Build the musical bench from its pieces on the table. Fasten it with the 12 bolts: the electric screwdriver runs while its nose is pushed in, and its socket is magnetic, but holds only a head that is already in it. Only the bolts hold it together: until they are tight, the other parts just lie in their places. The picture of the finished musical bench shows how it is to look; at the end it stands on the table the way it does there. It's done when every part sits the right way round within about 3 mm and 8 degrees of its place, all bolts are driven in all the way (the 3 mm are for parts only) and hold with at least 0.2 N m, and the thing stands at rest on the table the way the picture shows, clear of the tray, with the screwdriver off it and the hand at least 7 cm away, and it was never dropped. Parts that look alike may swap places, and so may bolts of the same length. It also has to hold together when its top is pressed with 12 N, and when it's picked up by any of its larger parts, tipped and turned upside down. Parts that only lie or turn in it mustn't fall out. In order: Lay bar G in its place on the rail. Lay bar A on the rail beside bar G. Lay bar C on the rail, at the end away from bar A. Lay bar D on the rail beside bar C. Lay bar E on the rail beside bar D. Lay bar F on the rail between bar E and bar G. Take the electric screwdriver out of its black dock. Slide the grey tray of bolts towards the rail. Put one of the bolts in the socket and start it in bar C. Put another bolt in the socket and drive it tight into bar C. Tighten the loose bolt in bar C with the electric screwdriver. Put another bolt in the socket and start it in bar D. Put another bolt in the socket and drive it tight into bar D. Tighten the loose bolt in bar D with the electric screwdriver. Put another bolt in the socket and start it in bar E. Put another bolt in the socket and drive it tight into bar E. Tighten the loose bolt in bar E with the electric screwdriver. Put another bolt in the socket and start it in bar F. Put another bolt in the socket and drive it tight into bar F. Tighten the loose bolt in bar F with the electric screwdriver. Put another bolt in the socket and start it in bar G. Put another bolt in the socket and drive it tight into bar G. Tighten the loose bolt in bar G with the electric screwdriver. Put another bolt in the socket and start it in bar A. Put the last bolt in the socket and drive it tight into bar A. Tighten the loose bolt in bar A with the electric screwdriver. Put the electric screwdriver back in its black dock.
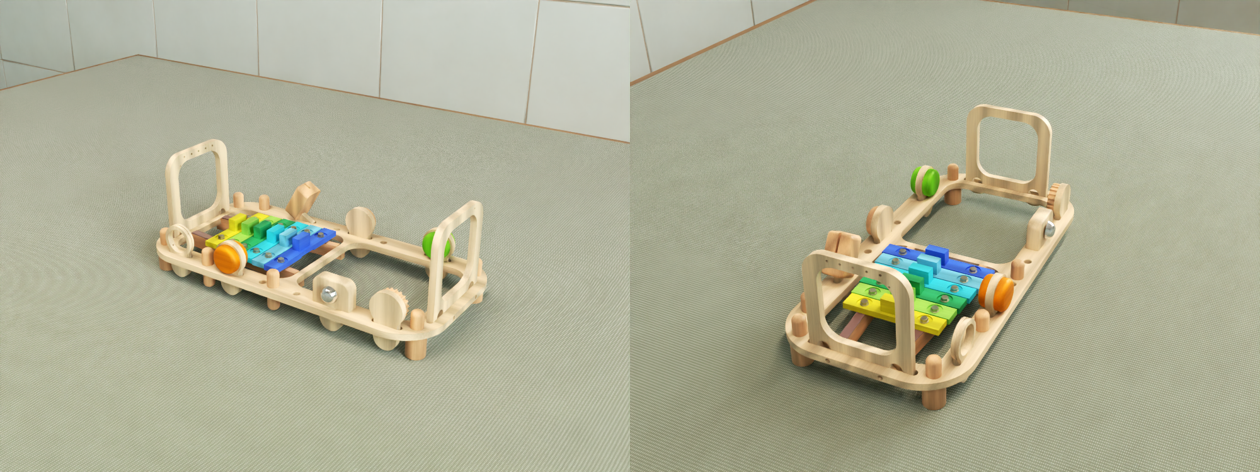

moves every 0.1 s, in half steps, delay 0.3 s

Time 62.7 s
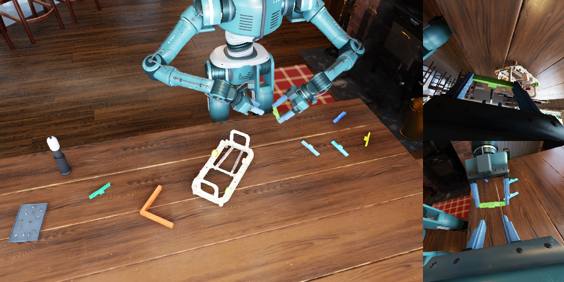C546 R554725506578558522527501404036e447697530 L570738510429570489516500401085e657699575

R517504505
hold
hold
R500500500
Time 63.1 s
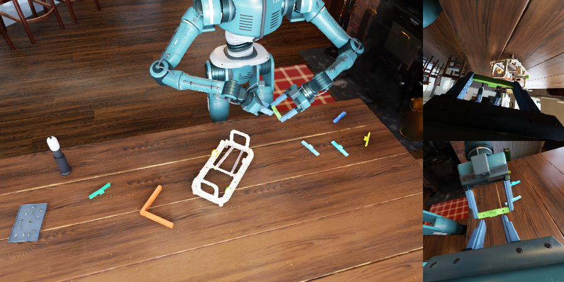C546 R563728508578558522526502404036e454700527 L570737509424561478528500404085e659701581

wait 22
R502502502
R507506503
R513510506
R520514506
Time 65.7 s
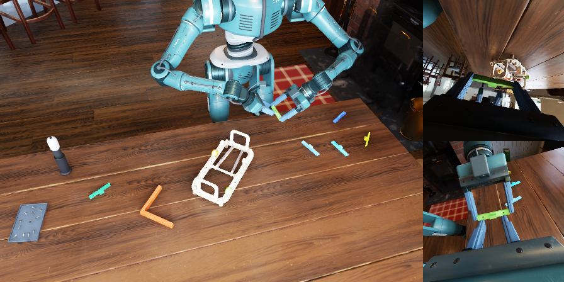C546 R564728509578558522526501404036e454700527 L570737509424561478527500404085e659701580

R522516506
R520516506
R513514506
R509508502
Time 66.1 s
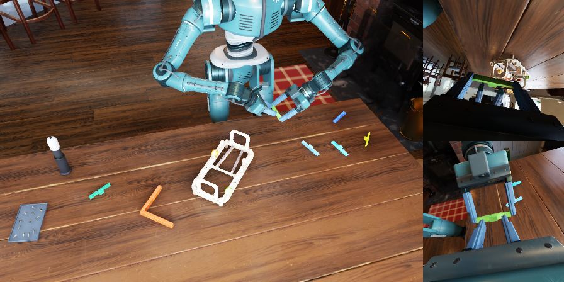C546 R567730510578558522526501404036e456702527 L570737509424561478527500404085e659701580

R506504501
hold
R500500500
R498500500500500500464
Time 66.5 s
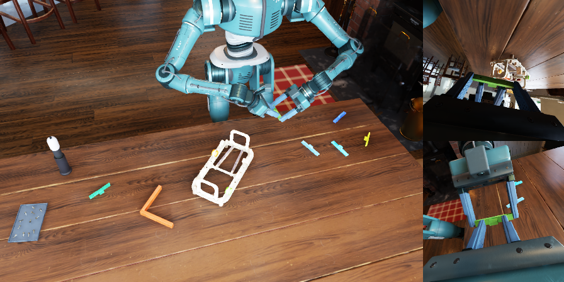C546 R570733511578558522526501404036e459704526 L570737509424561478527500404085e659701580

hold
R500500500
hold
hold
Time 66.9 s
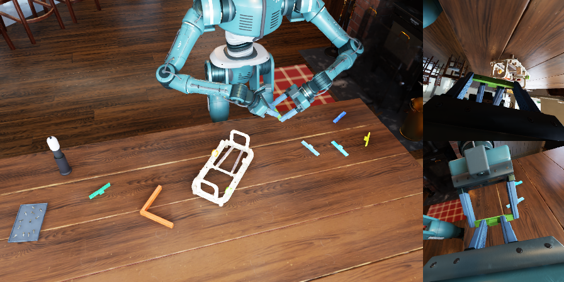C546 R570733511578558522526501404025e459704526 L570737509424561478527500404085e659701580

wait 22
L500500500500498500525
hold
L500500500500500500500
hold
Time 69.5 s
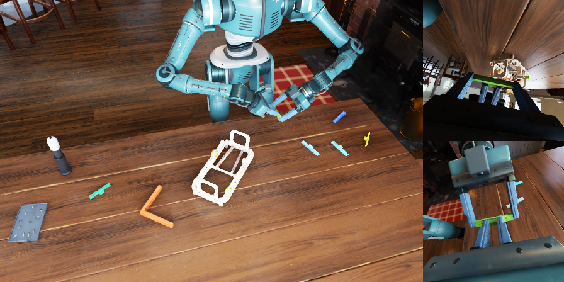C546 R570733511578558522526501404017e459704526 L570737509424561478527500404085e659701580

L500500500
hold
hold
R498500498500498502500 L504498501
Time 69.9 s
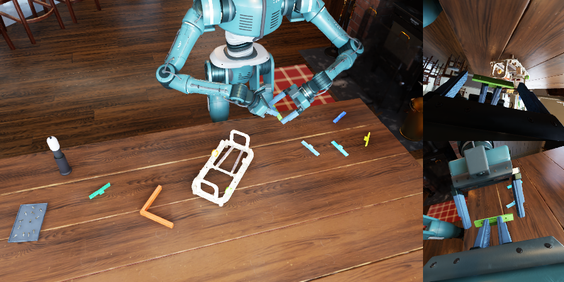C546 R570733511578558522526501404017e459704526 L570737509424561478528500404110e659701581

R495502497499496504500 L509494502
R481504487496490511500 L515488505
R463504475492482520500e505468475 L523482506
R441504456486470531500 L540482507502502498500
R424508441481460540500 L552484508503506493500
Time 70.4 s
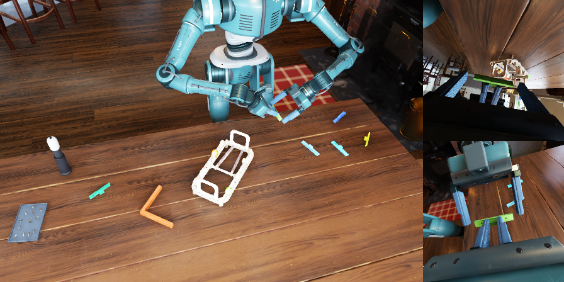C546 R569733510576560524528501404017e460703526 L571736510424561478528500404110e660701581

R414508431474454546500 L571494507502510487500
R404506425468452547500 L584506504503514483500
R401506421464450546500 L596520500504518479500
R403508419461450542500 L602528499505520475500
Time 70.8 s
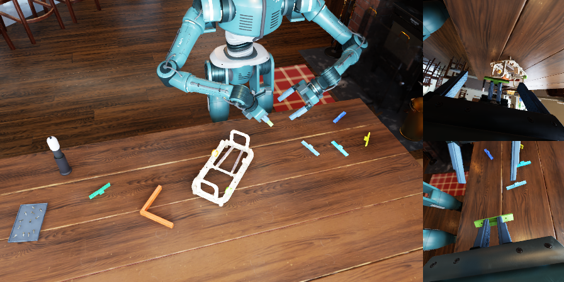C546 R556735500554578531550500413017e462696520 L580732511426564481525500403110e664698584

R412508425460454536500 L605532496505522473500
R424506435463462529500e487468494 L607536498503522471500e508474488
R444506452471472520500 L607536498501522471500
R465504466480480512500 L610534499501522471500
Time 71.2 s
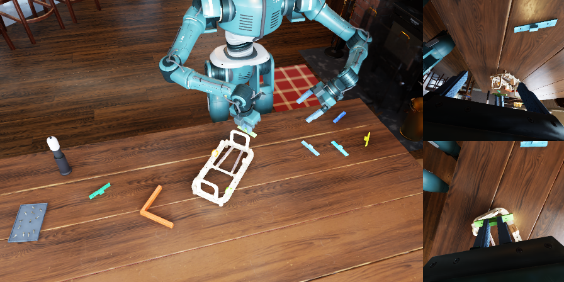C546 R536736484517596520577500436017e465686513 L601737512435576492512500401110e667693585

R482504483489488506500 L609532497501522471500
R495502493 L609532495498522470500
L606532492496522470500
L604532488494522471500
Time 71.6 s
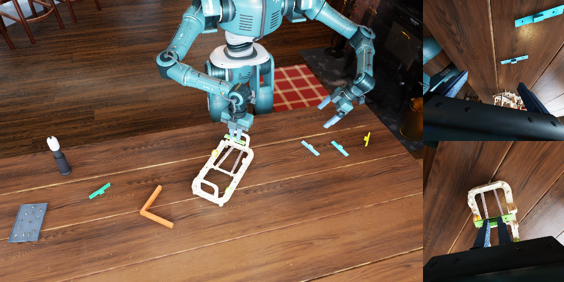C546 R525737474502600504588500452017e463681513 L624744512451587502496500400110e668688584

L608534490494522471500
L613534493495520472500e500488492
L613530493493520473500
L610528491491522473500
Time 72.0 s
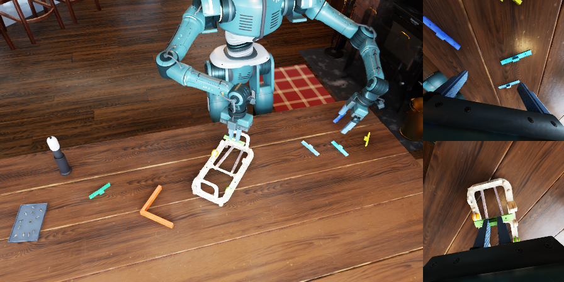C546 R525737474502600503588500453017e462681513 L647751510471595506480499402110e668686581

L596524492491520475500
L580520493492516479500
L558516493493512483500
L538512497494508489500
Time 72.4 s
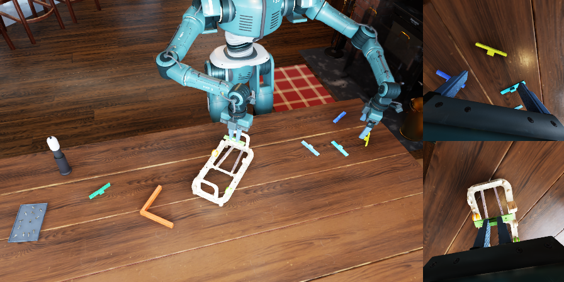C546 R525737474502600503588500453017e462681513 L671757508490599504465500406110e668685579

L520508498497504494500
hold
hold
hold
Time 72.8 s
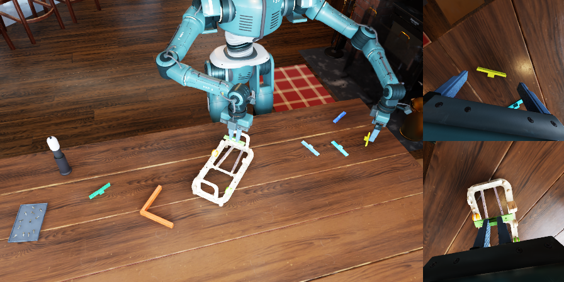C546 R525737474502600503588500453017e462681513 L682760507500600500457500410110e667685579

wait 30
R500502500
R500508500
R498520502
R499528504
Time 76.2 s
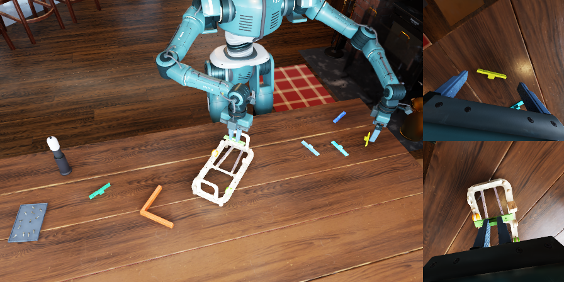C546 R525737474502600503588500453017e462681513 L682760507500600500457500410110e667685579

R499538506
R502544508
R502550508
R501552504
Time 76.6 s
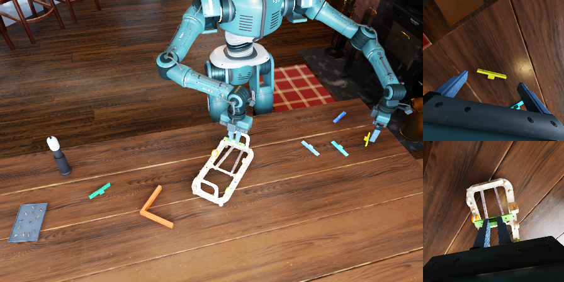C546 R525741474502600503588500453017e462683513 L682760507500600500457500410110e667685579

R501550504
R501546506
R501540504
R498532500
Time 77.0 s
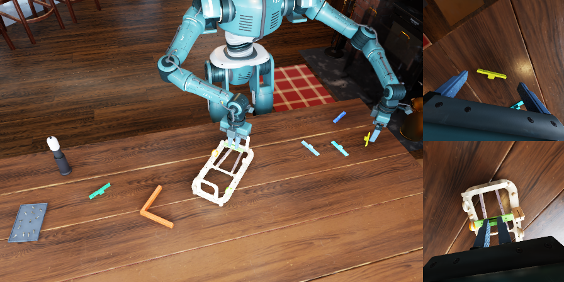C546 R525751476502600503588500453017e463687514 L682760507500600500457500410110e667685579

R498524500
R498516500
R500510500
R500508500
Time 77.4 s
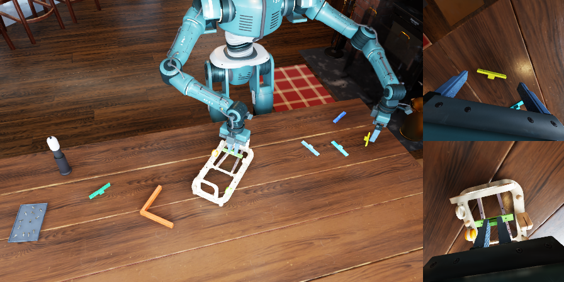C546 R525759476502600503588500453017e464690516 L682760507500600500457500410110e667685579

R500506500
hold
hold
hold
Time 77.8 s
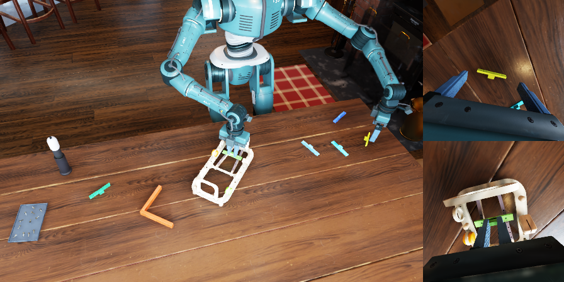C546 R525762476502600503588500453017e465692516 L682760507500600500457500410110e667685579

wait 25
R502498502
hold
hold
hold
hold
hold
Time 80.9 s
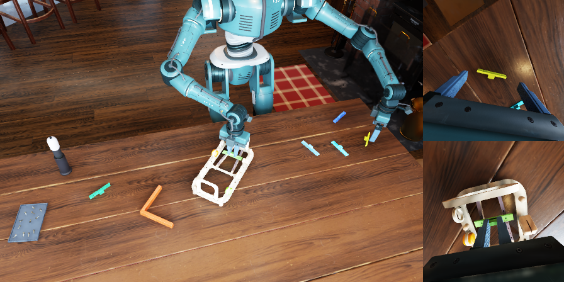C546 R525762477502600503588500453017e465692516 L682760507500600500457500410110e667685579

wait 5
R500502500
R500504500
R500506502
R500508502e502496500
R500508500
R500500500
hold
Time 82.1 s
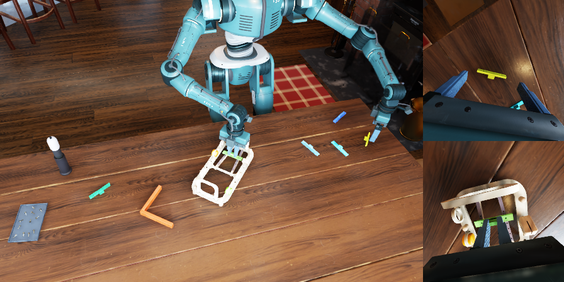C546 R525763477502600503588500453017e465692516 L682760507500600500457500410110e667685579

hold
hold
hold
hold
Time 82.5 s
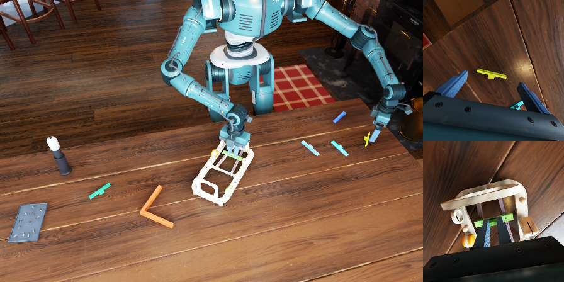C546 R525763477502600503588500453017e465691516 L682760507500600500457500410110e667685579

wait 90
R500500500500500500515
R500500500500500500513 L500504500
L498512502
L495522505
L493530505500502500500
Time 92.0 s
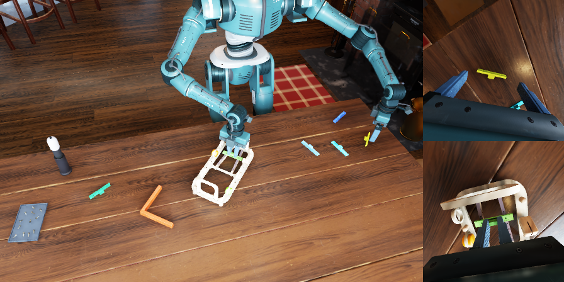C546 R525763477502600503588500453023e465691516 L682760507500600500457500410110e667685579

R500498500 L493536505
R500496500 L495540507
R500492500 L497534505
R500486500 L498526502
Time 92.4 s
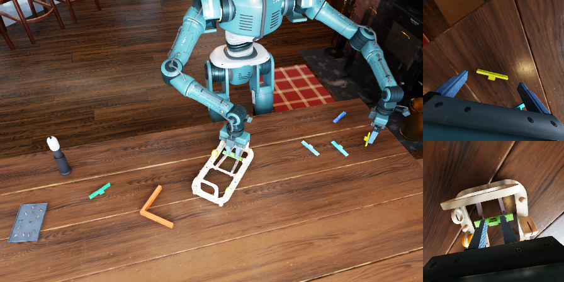C546 R525763477502600503588500453030e465691516 L681764508500600500457500410110e667686579

R500482500 L500518500
R500482500 L500514500500500500460
R500488500 L500510500500500500460
R500492500 L500506500500500500460
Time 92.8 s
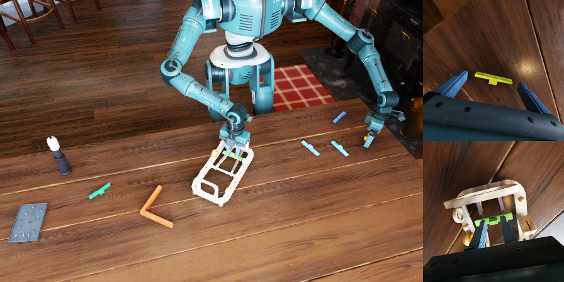C546 R525762477502600503588500453030e465691516 L681771509500600500456500410110e665690578

L500502498500500500460
L500500500500500500460
L500500500500500500490
L500500500500500500490
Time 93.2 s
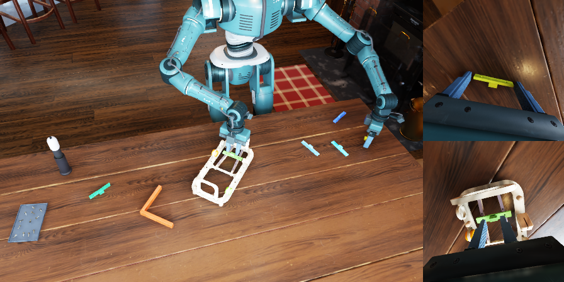C546 R525759477502600503588500453030e464689515 L681773509500600500457500410089e664691578

L500498500500502500490
L500494500
L498484500500500500500
L494472501500498500500
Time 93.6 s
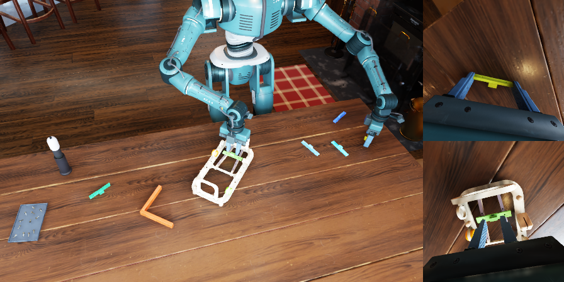C546 R525759477502600503588500453030e464689515 L681774509500600500457500410081e664691577

L480460502501496504500
R500498500500500500506 L462454501503492507500
R500490500 L435454502507488513500
R500478500500502500500 L415458504507484517500
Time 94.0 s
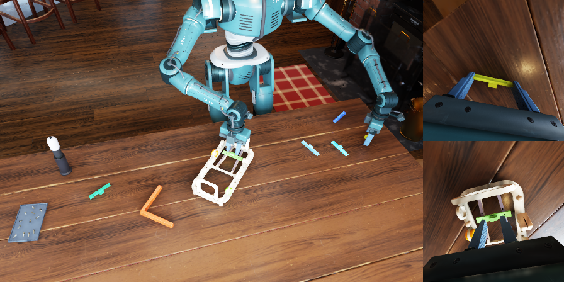C546 R525759477502600503588500453030e464689515 L680770509500600500456500410081e665689579

R501462504504504497500 L399464505508480519500e507494503
R503448507506508497500 L393470504508480521500
R507436517513516491500 L391472503508480523500
R514428530522526486500 L389474503506478523500
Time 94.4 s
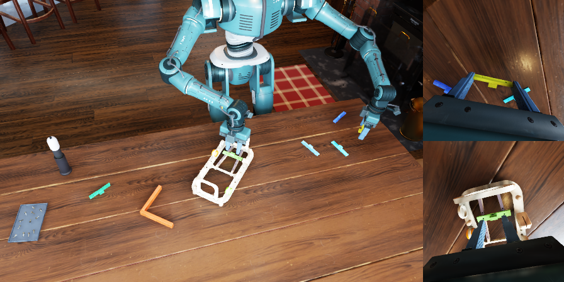C546 R525756477502600503588500452036e464689515 L668761509492600503464500407081e667687581

R521426547532540476500 L389474503505478524500
R530426561540554466500 L388474501503478524500
R538432570542562455500 L386474499503478524500e493510497
R540434570539564450500 L386474501503478524500
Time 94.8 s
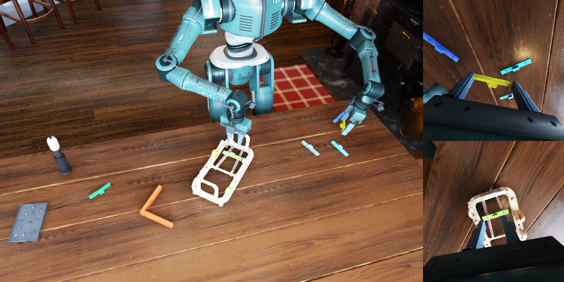C546 R527744481509599511582499442036e461686515 L645755510477597505479500402081e667688581

R542442561531556451500 L387474503503480524500
R547454552522546457500 L389476503501480524500
R552474539514532469500 L388474499499478525500
R557490530509520482500 L390472499499478525500
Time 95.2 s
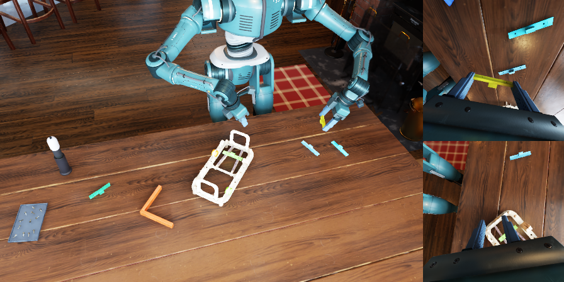C546 R535729494545585526551500414036e450687522 L620750510460592502495500400081e666690580

R559504523504510491500 L390470499497478525500
R559512519 L394472498496478523500e484518493
R556514516 L404474498496480521500
R556514514 L416476496497484517500
